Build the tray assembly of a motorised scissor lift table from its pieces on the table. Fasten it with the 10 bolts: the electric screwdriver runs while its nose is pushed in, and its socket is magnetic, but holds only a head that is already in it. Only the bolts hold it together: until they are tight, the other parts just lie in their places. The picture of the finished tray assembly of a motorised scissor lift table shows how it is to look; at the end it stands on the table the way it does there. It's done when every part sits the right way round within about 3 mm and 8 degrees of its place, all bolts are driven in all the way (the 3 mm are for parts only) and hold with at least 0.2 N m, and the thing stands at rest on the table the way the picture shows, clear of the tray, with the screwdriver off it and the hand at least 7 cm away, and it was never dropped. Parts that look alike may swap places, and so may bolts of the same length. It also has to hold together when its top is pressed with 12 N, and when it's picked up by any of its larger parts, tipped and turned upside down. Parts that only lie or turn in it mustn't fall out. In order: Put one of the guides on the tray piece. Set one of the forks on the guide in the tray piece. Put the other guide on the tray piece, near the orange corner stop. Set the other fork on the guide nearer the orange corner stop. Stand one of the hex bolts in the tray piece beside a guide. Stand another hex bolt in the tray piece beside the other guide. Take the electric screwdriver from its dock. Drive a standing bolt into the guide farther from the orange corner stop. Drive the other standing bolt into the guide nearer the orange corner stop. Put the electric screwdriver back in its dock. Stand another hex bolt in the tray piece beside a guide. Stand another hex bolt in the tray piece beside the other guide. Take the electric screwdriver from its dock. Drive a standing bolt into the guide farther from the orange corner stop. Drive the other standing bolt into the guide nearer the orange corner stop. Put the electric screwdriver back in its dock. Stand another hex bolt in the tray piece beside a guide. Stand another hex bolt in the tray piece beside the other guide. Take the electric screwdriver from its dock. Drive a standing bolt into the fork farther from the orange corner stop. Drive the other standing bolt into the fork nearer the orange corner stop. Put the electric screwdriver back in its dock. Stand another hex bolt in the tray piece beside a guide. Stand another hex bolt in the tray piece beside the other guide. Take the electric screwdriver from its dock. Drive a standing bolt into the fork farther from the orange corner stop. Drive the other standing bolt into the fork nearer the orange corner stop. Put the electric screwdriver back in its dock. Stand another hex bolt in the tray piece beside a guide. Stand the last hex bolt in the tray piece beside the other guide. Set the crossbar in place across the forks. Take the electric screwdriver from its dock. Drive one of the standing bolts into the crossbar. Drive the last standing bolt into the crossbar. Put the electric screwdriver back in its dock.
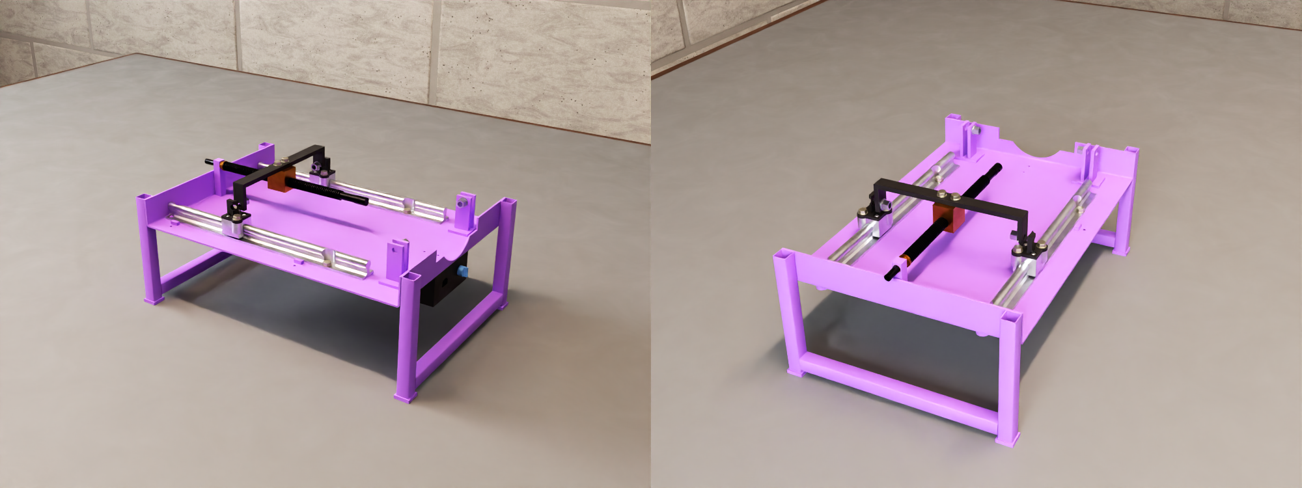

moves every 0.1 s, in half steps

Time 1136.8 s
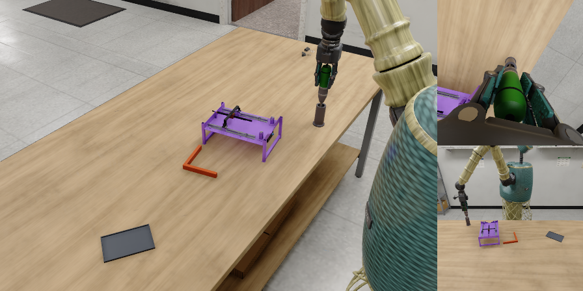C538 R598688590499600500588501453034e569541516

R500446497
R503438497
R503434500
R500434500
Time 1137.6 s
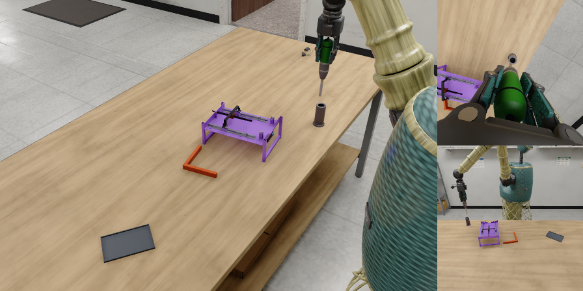C538 R595661588499600501588501453034e564533497

R455446479
R441454476
R430462473499500499500
R421470467
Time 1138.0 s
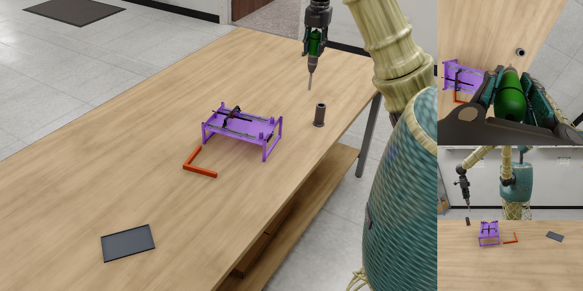C538 R581652583500600500588500453034e557532485

R415478460
R415490454e456512437
R419504456
R423516460500500500500
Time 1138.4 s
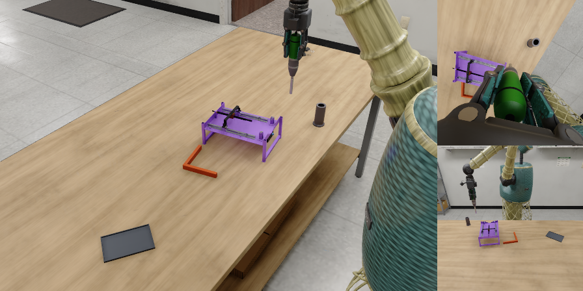C538 R562652574500600500588500453034e548535471

R431524466
R444532468
R455540468
R468542472
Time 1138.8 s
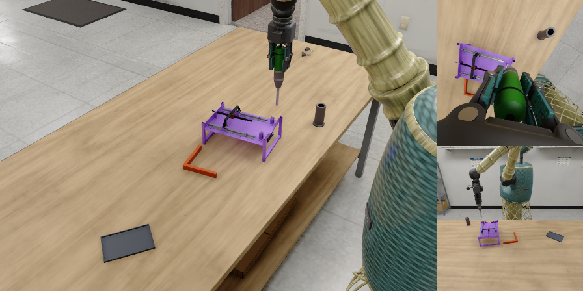C538 R550660567501600500588500453034e541538466

R478538480
R486528488e484512501
R494522494
R497516497
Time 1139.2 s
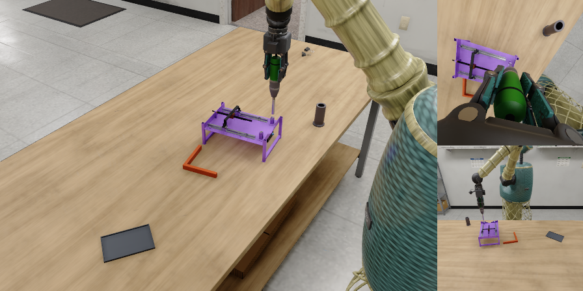C538 R547668565500600500588500453034e538541466

R500508497
R501502496
hold
hold
hold
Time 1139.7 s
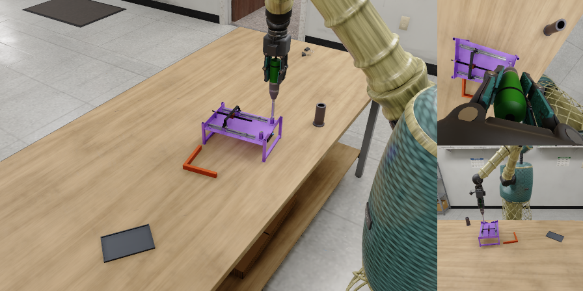C538 R547669565500600500588500453034e537541467

hold
hold
hold
R500496500
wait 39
R501498499
R501500501
R501502501
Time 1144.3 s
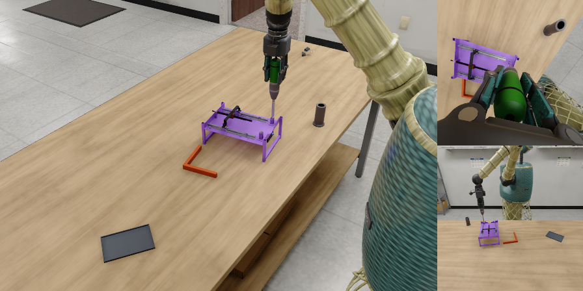C538 R547669565500600500588500453034e537541468

R500504500
R501504499
R501502499
R501506499
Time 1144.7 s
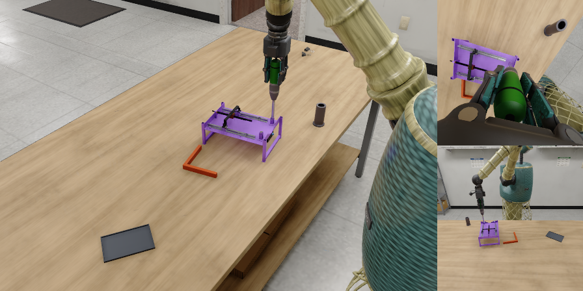C538 R547670565500600500588500453034e538542469

R500508500
R499506499
R500504497
hold
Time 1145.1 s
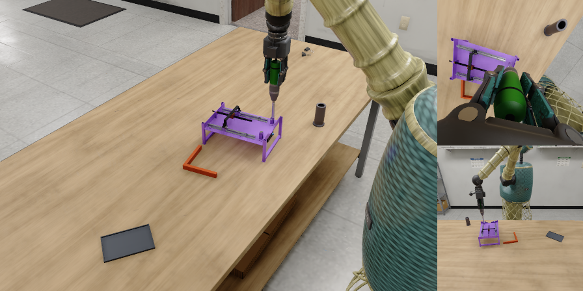C538 R547671565500600500588500453034e537542469

hold
hold
hold
hold
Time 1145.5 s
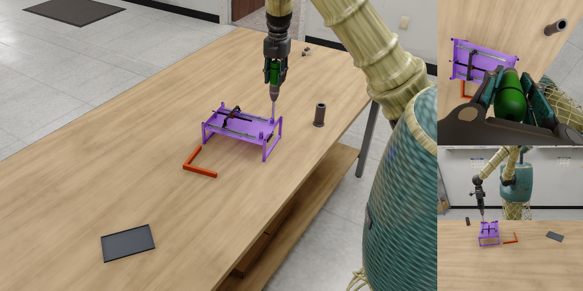C538 R547671565500600500588500453034e537542469

hold
hold
hold
hold
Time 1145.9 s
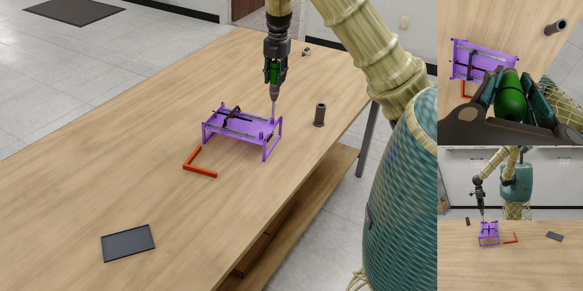C538 R547671565500600500588500453034e537542469

hold
hold
hold
R501500499
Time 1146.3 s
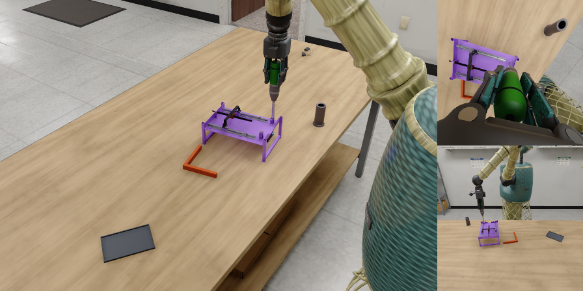C538 R547671565500600500588500453034e537542469

R501496499
R500486500
R497476500
R493464498
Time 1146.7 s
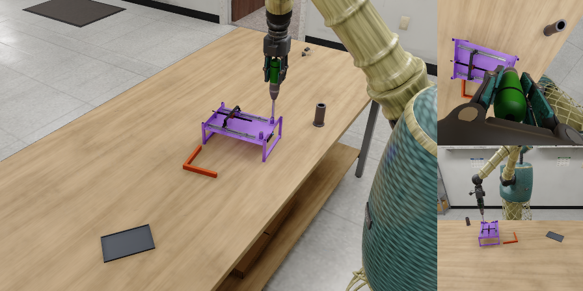C538 R547669565500600500588500453034e538541468

R484454498
R473450501
R463450505e488504470
R450456506503500500500
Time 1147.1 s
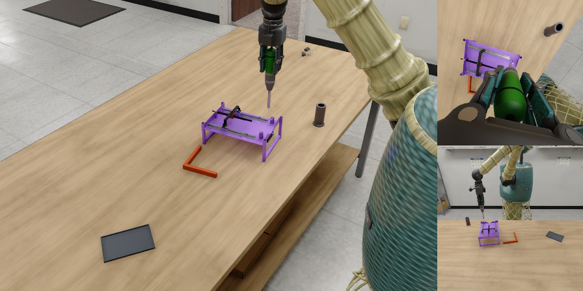C538 R541659566500600500588500453034e537541462

R436460506
R428472506
R422486506
R422504508
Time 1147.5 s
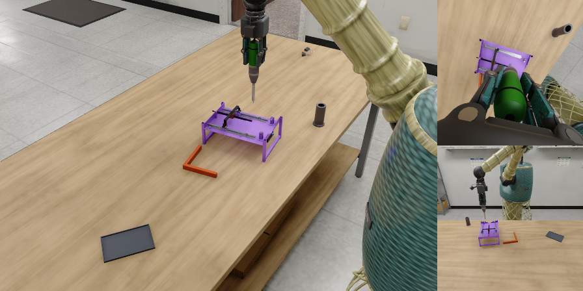C538 R526653568501600501588500453034e533544459

R429518510e469530508
R442526509501500501500
R452528508
R466526505
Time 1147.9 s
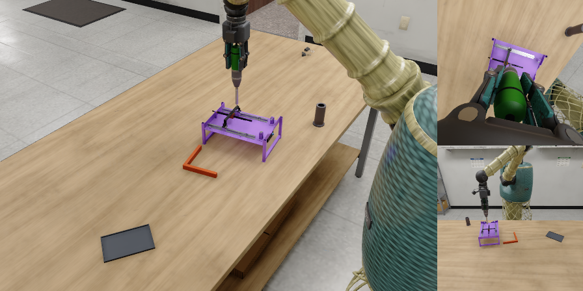C538 R512659570501600502588500453034e526550461

R479524504
R490518501
R499508501
R500500500
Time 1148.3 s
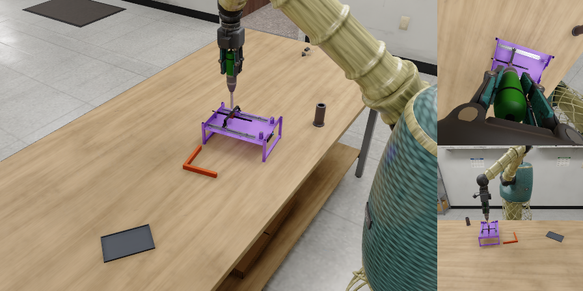C538 R509664571500600502588501453034e524553463

R501498499
hold
hold
hold
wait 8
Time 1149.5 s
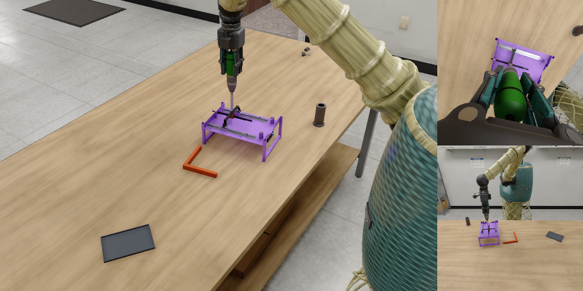C538 R509664571500600502588501453034e524553463

hold
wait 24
R500498500
R499502501
R500504500
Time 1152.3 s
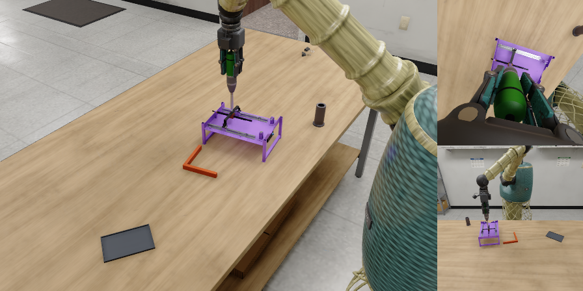C538 R509664571500600502588501453034e524553464

R501502499
R501496499
hold
hold
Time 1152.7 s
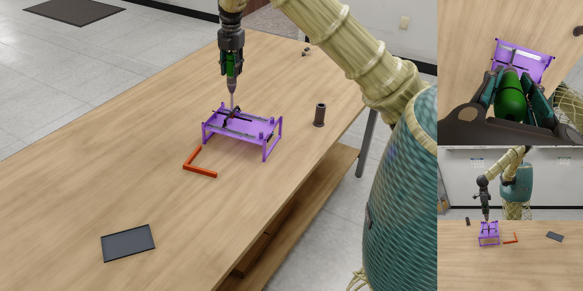C538 R509665571500600502588501453034e524553464

hold
hold
hold
hold
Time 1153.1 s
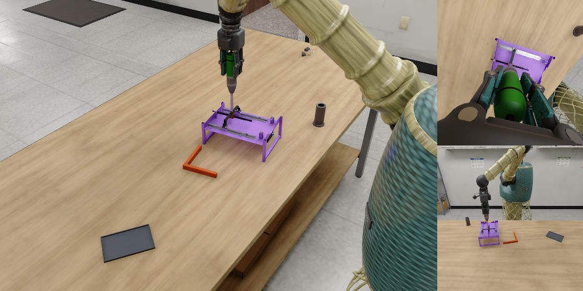C538 R509665571500600502588501453034e524553464

hold
hold
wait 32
R501494496
hold
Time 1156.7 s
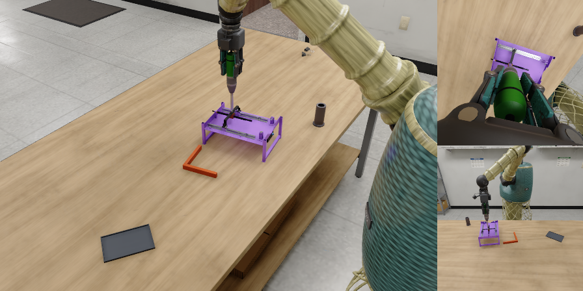C538 R509665571500600502588501453034e524553464

R501496496
R500502497
R500504500
R501504499
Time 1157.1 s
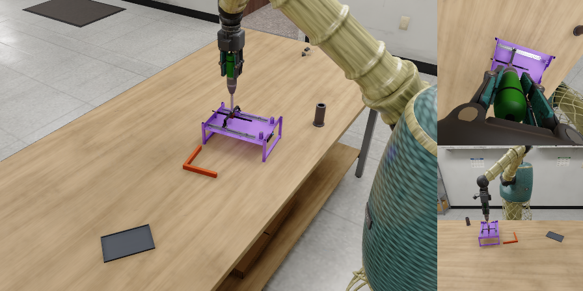C538 R509666571500600502588501453034e524553464

R501504499
R501504499
R500496497
hold
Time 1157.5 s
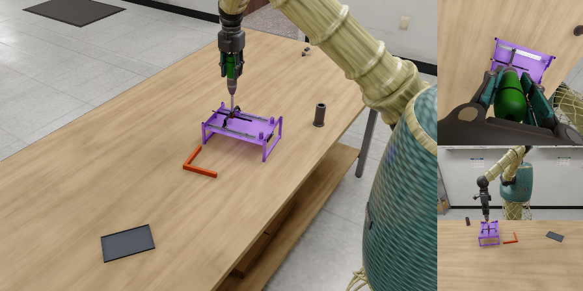C538 R509666571500600502588501453034e524553464

hold
hold
hold
hold
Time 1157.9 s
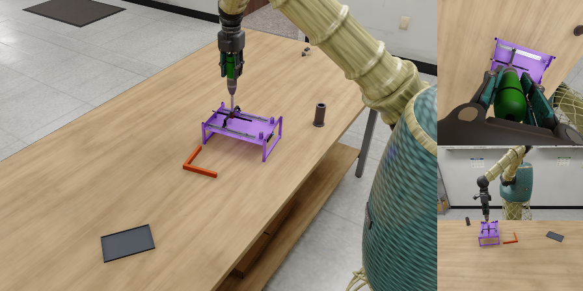C538 R509666571500600502588501453034e524553464

hold
hold
hold
hold
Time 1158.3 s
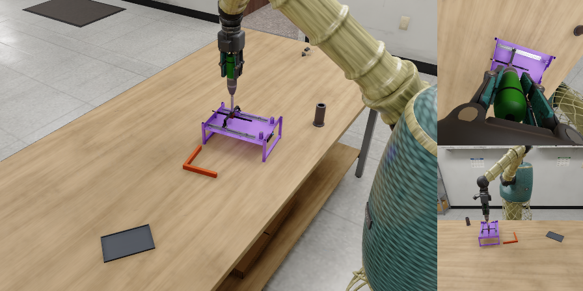C538 R509666571500600502588501453034e524553464

R500500500
R500504500
R501506499
R501506499
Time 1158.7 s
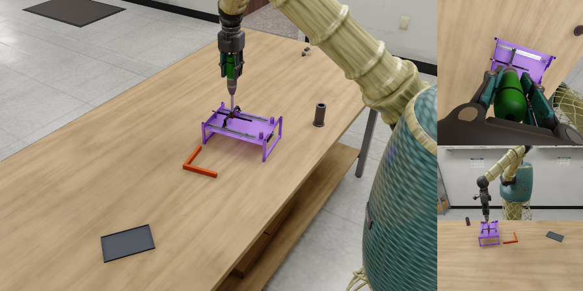C538 R509667571500600502588501453034e524554464

hold
R499506499
hold
hold
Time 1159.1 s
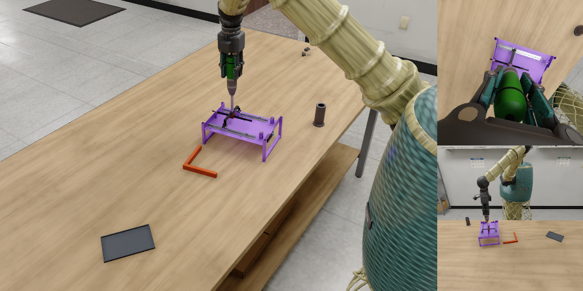C538 R509667571500600502588501453034e524554464

hold
hold
R500506500
hold
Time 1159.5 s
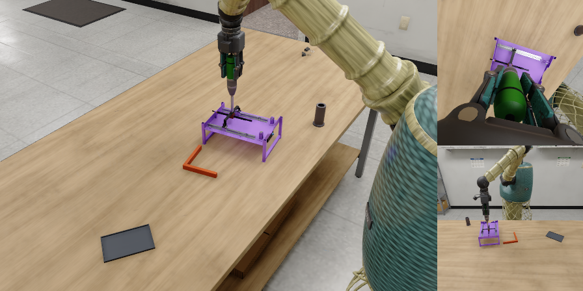C538 R509667571500600502588501453034e524554464

hold
R501506499
hold
R500506500
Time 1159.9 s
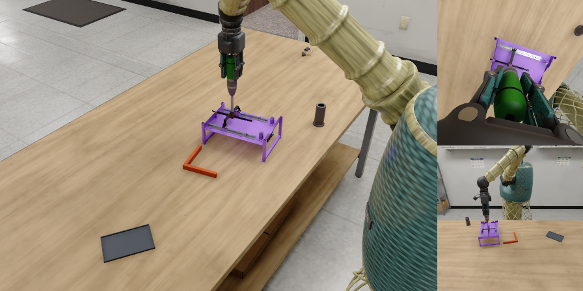C538 R509667571500600502588501453034e524554464

hold
R500506500
hold
R501506499
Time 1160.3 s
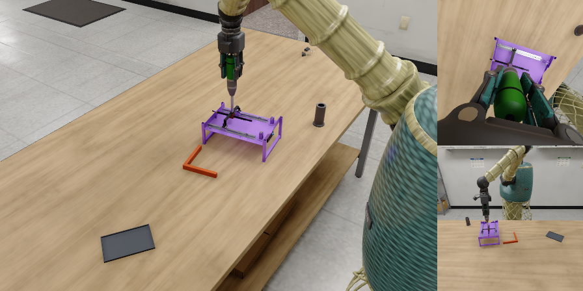C538 R509667571500600502588501453034e524554465

hold
hold
hold
hold
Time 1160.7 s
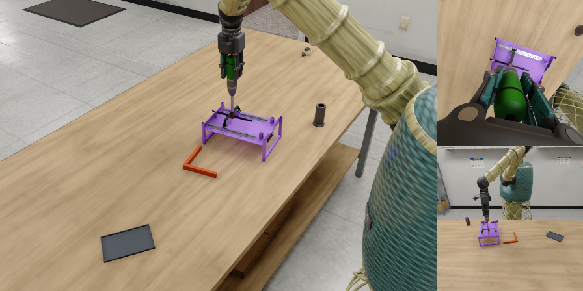C538 R509668571500600502588501453034e524554465

Re596420577
hold
hold
hold
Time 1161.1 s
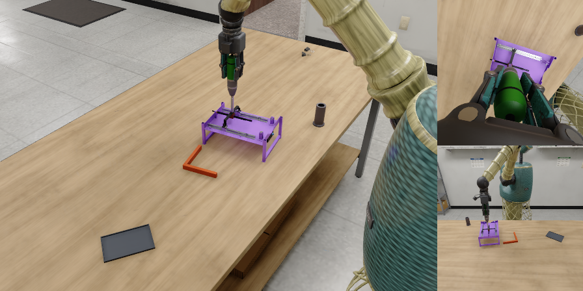C538 R510668571499600502588502453034e536543474

R494506497
hold
hold
R503506500
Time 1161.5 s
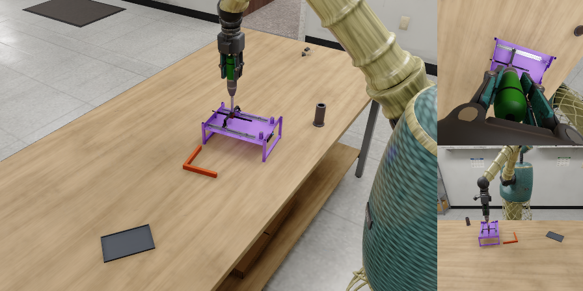C538 R509668571500600502588501453034e536544473

hold
R499506499
hold
hold
